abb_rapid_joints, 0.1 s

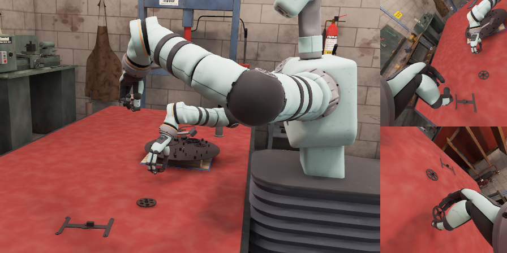R joints 48 32 -43 99 75 -77 18, 495 -32 49, 0 0 -100, 50 87 0, 34, tips 13 16 105, 20 63 106, 5 62 105. L joints 62 86 -31 109 126 -82 18, 490 281 311, 0 0 -100, -70 71 0, 7, tips 14 -25 90, 15 -53 91, 5 -37 62. Torso joints 219. Base. Camera 209 1106 501, 16 -96 -25, -98 -17 5
T_ROB_R: MoveAbsJ [48.1,31.8,-43.1,98.7,74.6,-77.2,18.0], vmax, fine, tool0;
T_ROB_R: g_MoveTo 34.1;
T_ROB_R: Set_thumb [12.8,16.1,104.9];
T_ROB_R: Set_index [19.8,63.0,105.7];
T_ROB_R: Set_middle [5.3,62.5,105.4];
T_ROB_L: MoveAbsJ [61.8,86.3,-31.3,108.8,126.4,-81.7,17.9], vmax, fine, tool0;
T_ROB_L: g_MoveTo 7.1;
T_ROB_L: Set_thumb [14.4,-25.3,90.5];
T_ROB_L: Set_index [15.0,-52.9,91.2];
T_ROB_L: Set_middle [5.4,-37.0,62.1];
Set_torso [218.5];
Set_base [0.0,0.0,0.0];

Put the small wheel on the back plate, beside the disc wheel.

T_ROB_R: MoveAbsJ [50.3,34.8,-41.9,101.7,79.2,-80.2,20.1], vmax, fine, tool0;
T_ROB_R: g_MoveTo 30.8;
T_ROB_R: Set_thumb [12.8,18.6,104.6];
T_ROB_R: Set_index [19.7,61.9,105.7];
T_ROB_R: Set_middle [5.4,61.4,105.5];
T_ROB_L: MoveAbsJ [61.8,86.3,-31.3,108.9,126.4,-81.7,17.9], vmax, fine, tool0;
T_ROB_L: g_MoveTo 7.0;
T_ROB_L: Set_index [15.0,-52.8,91.1];
T_ROB_L: Set_middle [5.4,-37.1,61.7];
Set_base [0.0,0.1,0.0];
